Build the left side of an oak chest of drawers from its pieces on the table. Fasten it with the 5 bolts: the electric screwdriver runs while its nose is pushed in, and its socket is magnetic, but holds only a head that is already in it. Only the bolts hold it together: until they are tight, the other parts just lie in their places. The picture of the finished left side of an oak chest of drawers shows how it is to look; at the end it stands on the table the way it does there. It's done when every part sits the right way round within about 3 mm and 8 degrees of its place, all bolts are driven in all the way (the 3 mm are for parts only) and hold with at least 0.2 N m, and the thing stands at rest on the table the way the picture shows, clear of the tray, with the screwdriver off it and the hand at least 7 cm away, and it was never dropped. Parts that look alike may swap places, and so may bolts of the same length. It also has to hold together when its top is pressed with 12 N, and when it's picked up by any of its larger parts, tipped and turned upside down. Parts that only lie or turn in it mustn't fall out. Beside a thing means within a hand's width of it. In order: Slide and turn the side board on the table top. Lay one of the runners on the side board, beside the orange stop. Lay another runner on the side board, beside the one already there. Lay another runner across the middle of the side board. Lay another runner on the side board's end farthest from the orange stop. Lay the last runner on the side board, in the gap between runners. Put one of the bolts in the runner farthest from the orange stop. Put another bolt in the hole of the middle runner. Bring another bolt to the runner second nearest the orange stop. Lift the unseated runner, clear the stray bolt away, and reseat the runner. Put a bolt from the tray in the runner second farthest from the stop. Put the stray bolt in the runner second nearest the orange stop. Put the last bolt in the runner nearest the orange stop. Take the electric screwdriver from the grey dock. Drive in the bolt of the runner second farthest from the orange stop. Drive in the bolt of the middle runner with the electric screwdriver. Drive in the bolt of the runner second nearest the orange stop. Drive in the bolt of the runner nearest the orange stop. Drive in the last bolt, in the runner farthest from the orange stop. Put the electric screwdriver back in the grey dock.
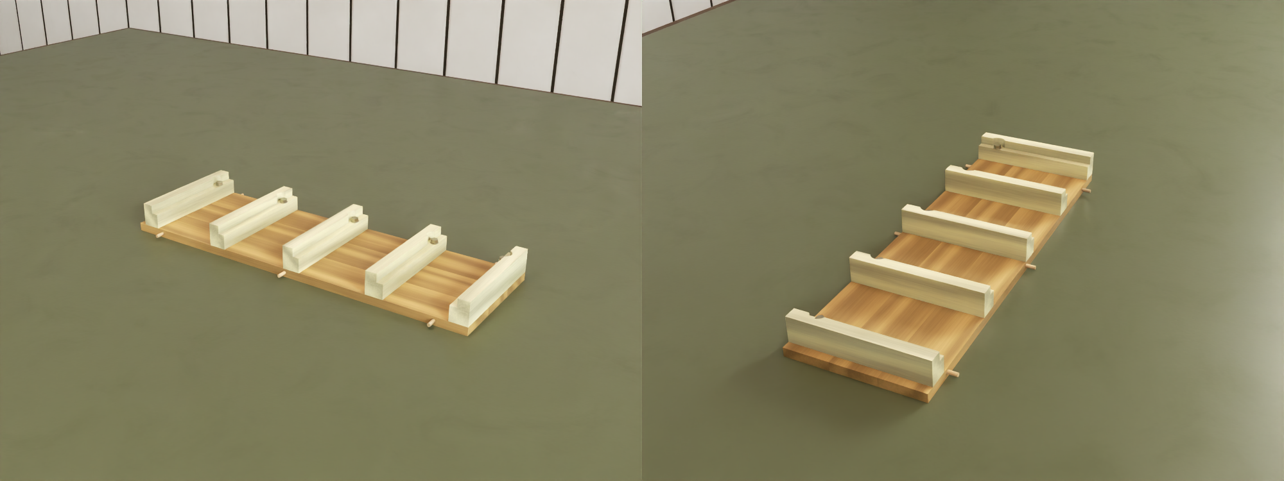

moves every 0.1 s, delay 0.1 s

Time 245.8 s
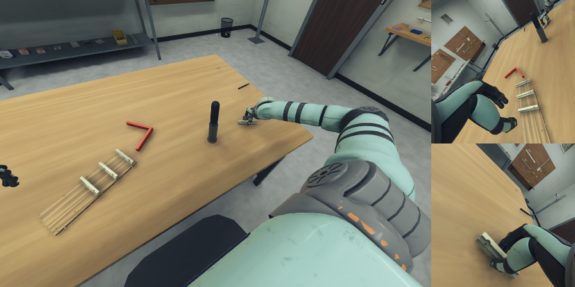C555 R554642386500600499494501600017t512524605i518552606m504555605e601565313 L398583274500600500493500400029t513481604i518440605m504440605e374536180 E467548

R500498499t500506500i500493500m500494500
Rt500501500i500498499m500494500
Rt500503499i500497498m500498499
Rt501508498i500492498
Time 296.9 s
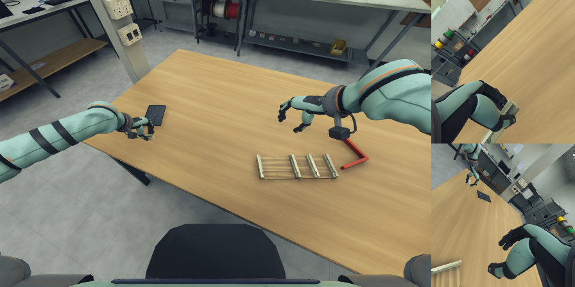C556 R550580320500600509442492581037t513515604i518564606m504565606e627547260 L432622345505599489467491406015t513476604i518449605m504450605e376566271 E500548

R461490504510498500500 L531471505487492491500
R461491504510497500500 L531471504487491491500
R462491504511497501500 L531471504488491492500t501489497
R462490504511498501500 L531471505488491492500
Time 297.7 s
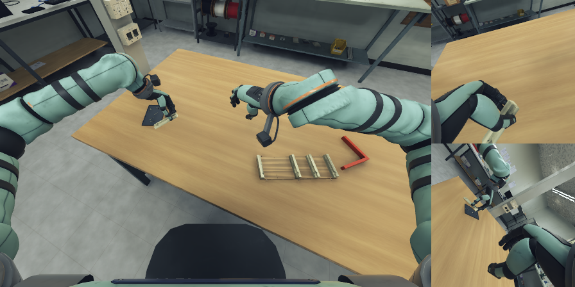C556 R516572327500592539437470571038t513514604i518565606m504565606e603557290 L462598348536583457487458410015t514476604i518449605m504450605e392558291 E500548

R463489504510497501500 L532472504488492491500
R463490504510498501500 L532473504488491491500
R463491505510498500500 L532473503488491492500
R465493507510497500500 L530474502488492492500
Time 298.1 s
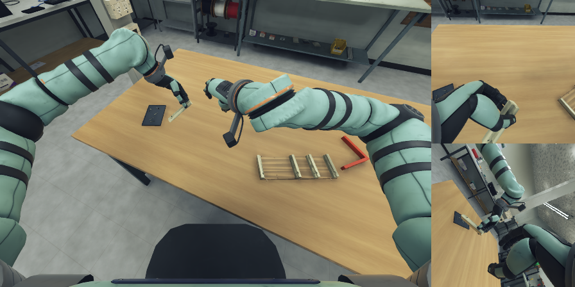C556 R499568331498585553434459563038t513514604i518565606m504565606e587560299 L476586349552568448492443418015t513476604i518449605m504450605e401553299 E500548

R471498508509497501500 L525479502490493493500
R479502509507498501500 L519484501493494495500
R487507509 L512489501496496497500
R493508508502500500500 L506493500498498498500
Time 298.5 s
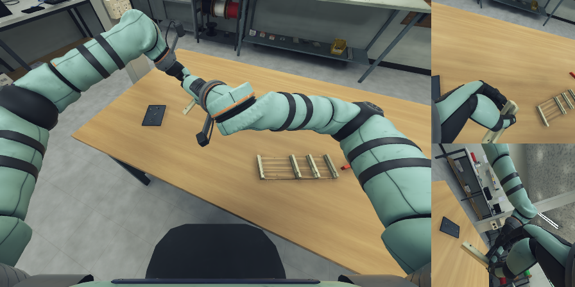C556 R485568336496577564432451555038t513514604i518565606m504565606e574563303 L488576351564553444495430428015t513476604i518449605m504450605e410549303 E500548

R498507506
R500504504
R501501501
Li500505498
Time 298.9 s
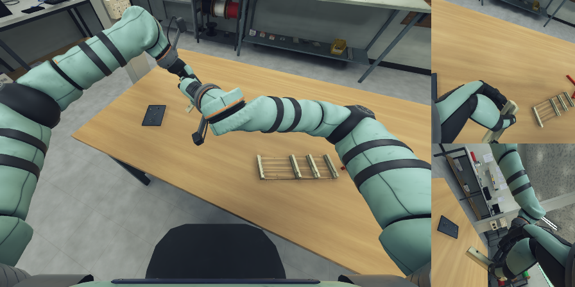C556 R484571338497576565432451554038t513514604i518565606m504565606e574564302 L489575351566551444495430429015t513476604i518449605m504450605e410549303 E500548

hold
Lm500506497
hold
R500499499 Li499504499
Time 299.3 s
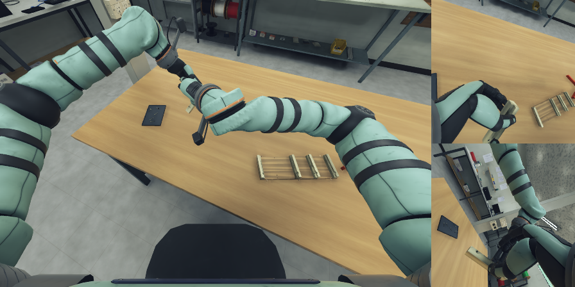C556 R484571339497576565432451554038t513514604i518565606m504565606e574564302 L489575351566551444495430429015t513476604i518449605m503450605e410549303 E500548

hold
hold
Li500505499
hold
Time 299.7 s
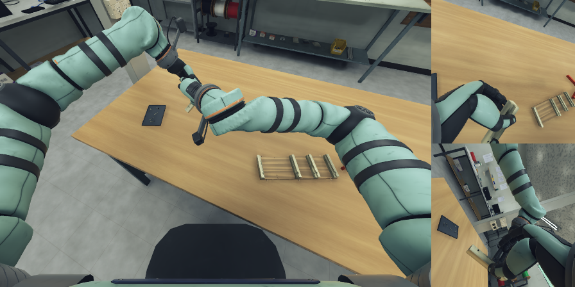C556 R484571339497576565432451554038t513514604i518565606m504565606e574564302 L489575351566551444495430429015t513476604i517448605m503450605e410549303 E500548

hold
hold
hold
Lt499489497
hold
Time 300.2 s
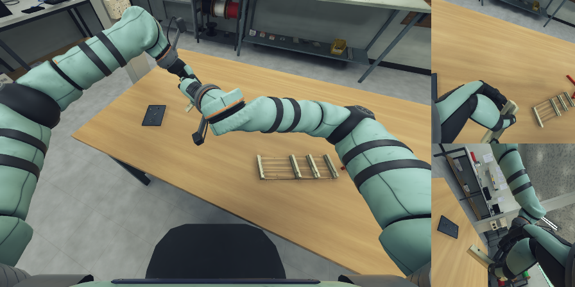C556 R484571339497576565432451554038t513514604i518565606m504565606e574564302 L489575351566551444495430429015t513476604i518448605m503450605e410549303 E500548

hold
hold
hold
Lt500489497
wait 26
R501499499500499500500
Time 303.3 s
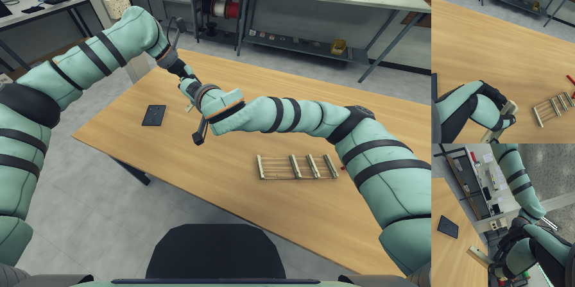C556 R484571339497576565432451554038t513514604i518565606m504565606e574564302 L489575351566551444495430429015t513476604i518448605m503450605e410549303 E500548

R501500499499498500500
R501502500499498500500
R501505503499496499500
R501508505498495499500
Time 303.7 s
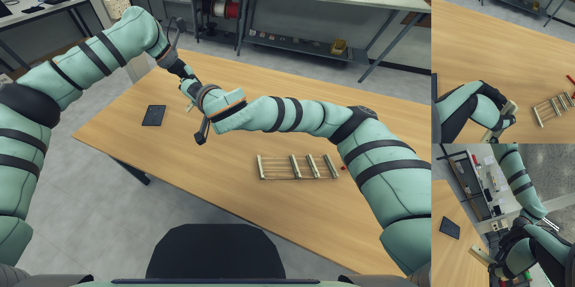C556 R484573340494577563429452552038t513514604i518565606m504565606e576564302 L489575351566551444495430429015t513476604i518448605m503450605e410549303 E500548

R501510506498495499500
R501509506498496499500
R500507504
R500505503
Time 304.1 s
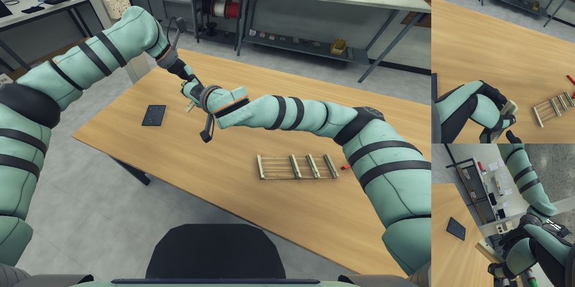C556 R484577342492579561426455550038t513514604i518565606m504565606e578564301 L489575351566551444495430429015t513476604i518448605m503450605e410549303 E500548

R500503502
R500502500
R500500499
hold
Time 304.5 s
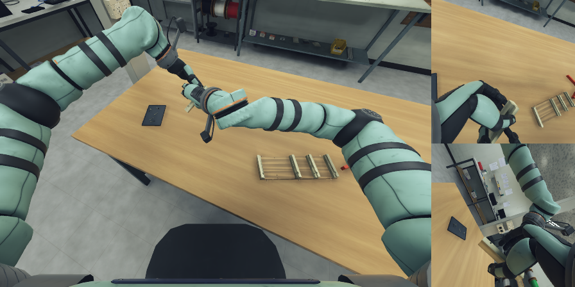C556 R484579343492579561426454550038t513514604i518565606m504565606e578565301 L489575351566551444495430429015t513476604i518448605m503450605e410549303 E500548

Rt500505500i500495500m500495500
Rt500506500i500493500m500494500
Rm500494500
Rt500504500i500493499m500494499
Rt500504500i500493499m500494499
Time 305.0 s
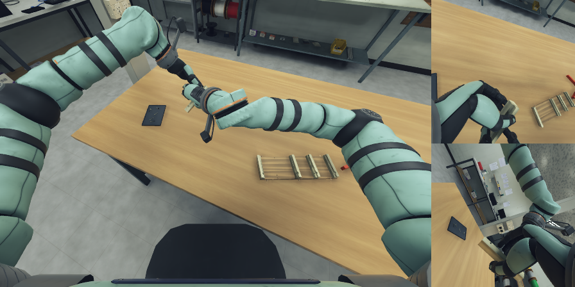C556 R484579343492579561426454550027t513519604i518559606m504560606e578565301 L489575351566551444495430429015t513476604i518448605m503450605e410549303 E500548

Rt500504500i500494500m500495500
Rt500504500i500496500m500496500
Rt500504500i500496500m500496500
Rt500504500i500494500m500495500
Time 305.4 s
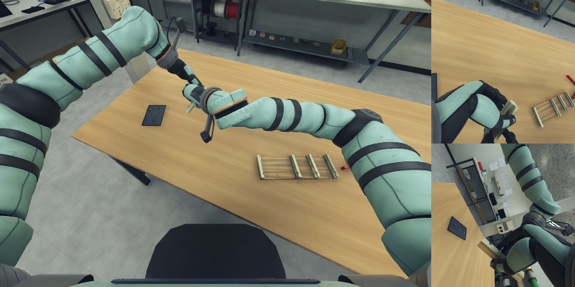C556 R484579343492579561426454550017t513523604i518552605m504554605e578565301 L489575351566551444495430429015t513476604i518448605m503450605e410549303 E500548

Rt500505500m500495500 Lt501490497
Rt500500499i500500499m500495500
Rt500505498i499497498m500500499
Rt501509498i499495498m500499499
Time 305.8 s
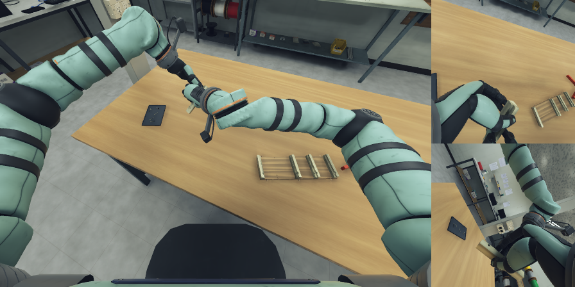C556 R484579343492579561426454550012t513525605i518549606m504550606e578565301 L489575351566551444495430429015t513476604i518449605m503450605e410549303 E500548

Rt501513497i499493498m500498498
hold
Ri500492497m500496498
Ri500491497
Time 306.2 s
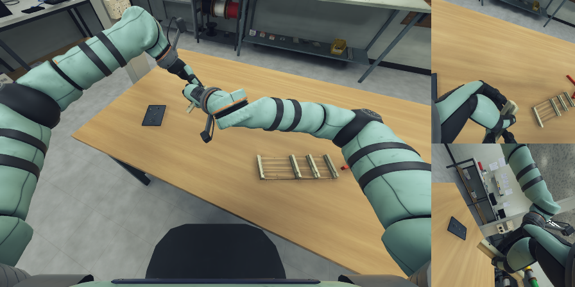C556 R484579343492579561426454550011t513527604i517549605m504551605e578565301 L489575351566551444495430429015t513476604i518449605m503450605e410549303 E500548

Lt500493498i500504499m500505498
Lt500498500i500501500m500501500
Lt500501500i500499500m500499500
Lt500501500i500498500m500498500
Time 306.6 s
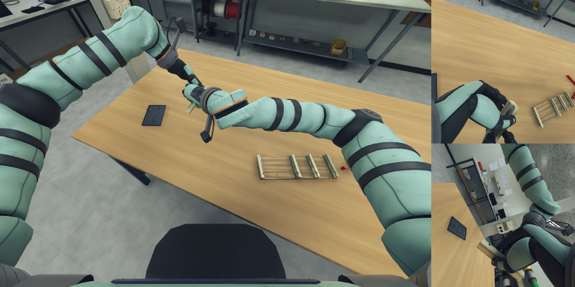C556 R484579343492579561426454550010t513526605i518549605m504550605e578565301 L489575351566551444495430429015t513477604i518449605m503450605e410549303 E500548

Lt500501500i500498500m500498500
Lt500502500i500497500m500497500
Lt500506500i500493500m500492500
Ri499492498 Lt500508500i500490500m500489500
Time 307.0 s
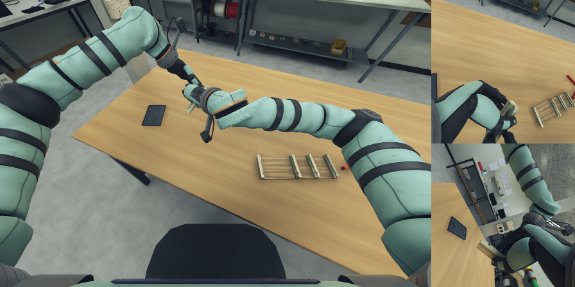C556 R484579343492579561426454550010t513526605i518549605m504550605e578565301 L489575351566551444495430429021t513479604i518446605m503446605e410549303 E500548

Lt500506500i500492500
Lt500502500
Ri500492497
hold
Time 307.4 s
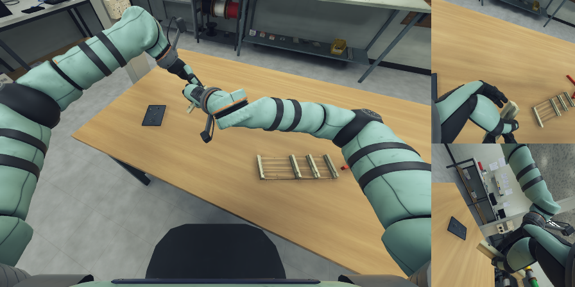C556 R484579343492579561426454550010t513526605i517549606m504550605e578565301 L489575351566551444495430429036t513486604i518437605m503437605e410549303 E500548

hold
L499497500
L496495502
L493493505
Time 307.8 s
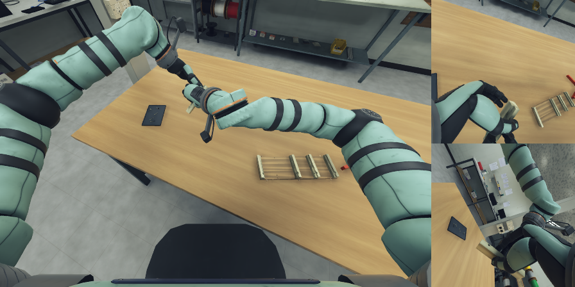C556 R484579343492579561426454550010t513526605i518549606m504550605e578565301 L489575351565551444495430429036t513485604i518436605m503436605e410548303 E500548

L490490508
L488489509
L488490508
L491492505
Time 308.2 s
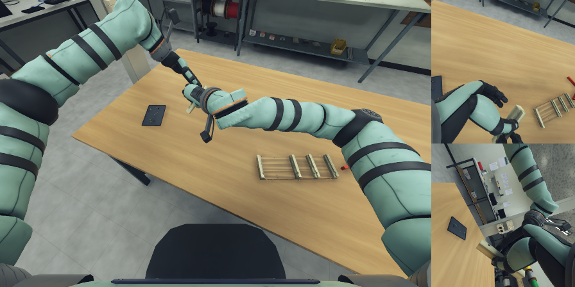C556 R484579343492579561426454550010t513526605i518549606m504550605e578565301 L484571355565551444495430429036t513485604i518436605m503436605e410546303 E500548

L495494503
hold
hold
hold
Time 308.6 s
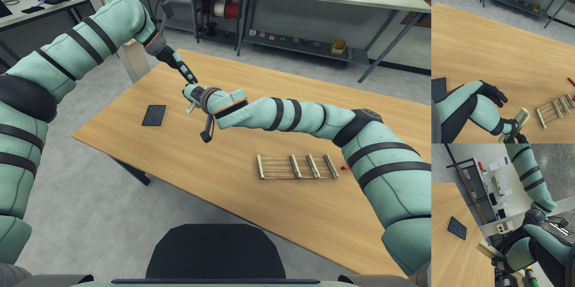C556 R484579343492579561426454550010t513526605i518549606m504550605e578565301 L482569357565551444495430429036t513485604i518436605m503436605e411545303 E500548

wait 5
Rm500497499
hold
hold
Rt502511497
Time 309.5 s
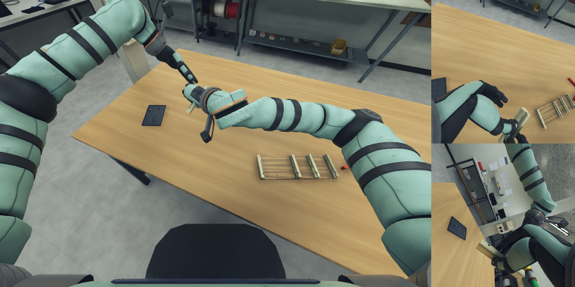C556 R484579343492579561426454550010t513526605i518549606m504550605e578565301 L482569357565551444495430429036t513485604i518436605m503436605e411545303 E500548

hold
hold
hold
hold
hold
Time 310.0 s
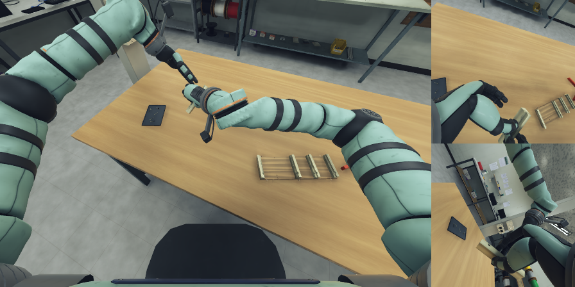C556 R484579343492579561426454550011t513526605i518549606m504550605e578565301 L482569357565551444495430429036t513485604i518436605m503436605e411545303 E500548

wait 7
R502499499500499500500 L500498498
R505500497499499500500 L498498497502501501500
R509503495498498499500 L495499495504503502500
R516507494496496499500 L492500491506505503500
R524510491494494498500 L488501487508507504500
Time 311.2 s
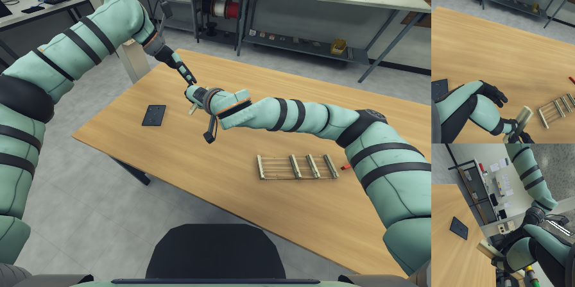C556 R486580342491580559425456549011t513526605i518549606m504550605e580565300 L481570356564554445494432427036t513485604i518436605m503436605e409545303 E500548

R530513488492493497500 L484502484510509505500
R534516486490492497500 L482503482512510505500
R536517486490492497500e538485482 L482504481512511506500
R536517486490492497500 L483504481512511506500
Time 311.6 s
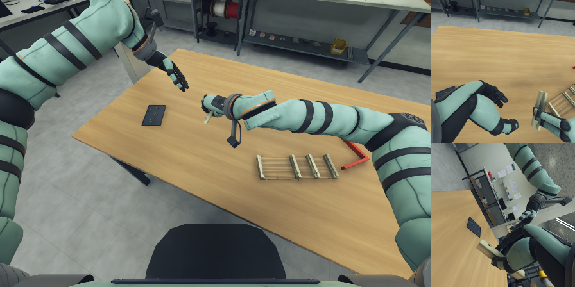C556 R498587337488587548419464545010t513526605i518549606m504550605e595562294 L473572350553566447489444418036t513485604i518436605m503436605e400546298 E500548

R537518487490492497500 L483504482512511506500
R537518487490492497500 L482503482512511506500
R536517487490491497500 L482503481511510506500
R535517488490491496500 L482503481511510506500
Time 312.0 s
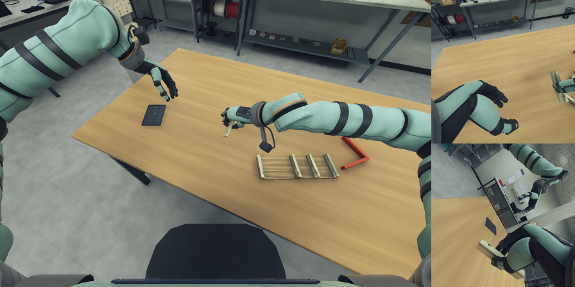C556 R514595331487593534412473539010t513526605i518549606m504550605e610555284 L464574343538580454479459411036t513485604i518436605m503436605e391547292 E500548

R535517489490492496500 L481504482512511506500
R536518488490492497500t501511497 L481504483512511506500
R536519488490492497500 L481503481511511506500
R536519488490492497500 L482503480511510506500
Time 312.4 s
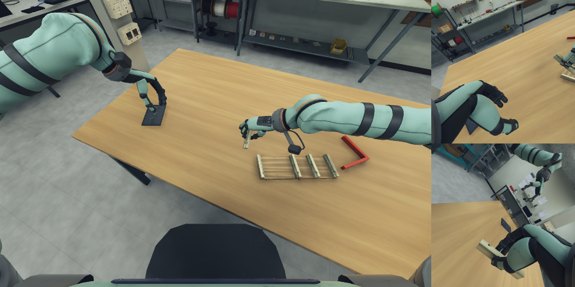C556 R530604325488598518406483531010t513526605i518549606m504550605e618547275 L456577336523591466467474409036t513485604i518436605m503436605e382548283 E500548

R535519488490491496500 L481503481512510506500
R534518488489491496500 L480504481512511506500
R534518487489491497500 L480505481512510505500
R534518487491491497500 L482505482511510505500
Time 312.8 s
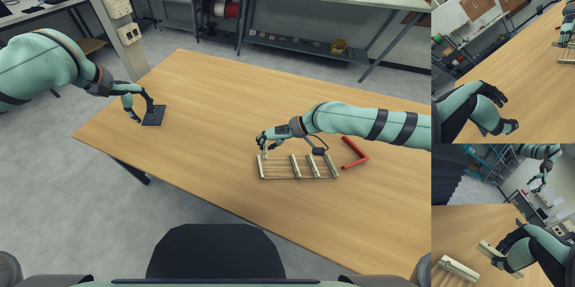C556 R545612319491600502403491521010t513526605i518549606m504550605e622548268 L446579328511598481454488412036t513485604i518436605m503436605e373547271 E500548

R531519489492492497500 L484503483510509506500
R527520491492494497500 L487502486509508505500
R519520493494496498500 L491502490506506503500
R511517495497497498500 L494501493503503502500e497499490
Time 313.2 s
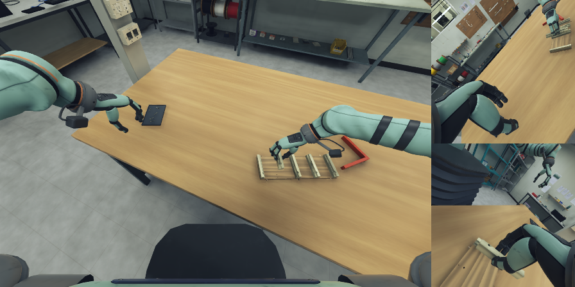C556 R559621314495599488401496510010t513526605i518549606m504550605e624551265 L439581322502600497443499418036t513485604i518436605m503436605e367543258 E500548

R505512497
R501507499 L499499499
L499499499
hold
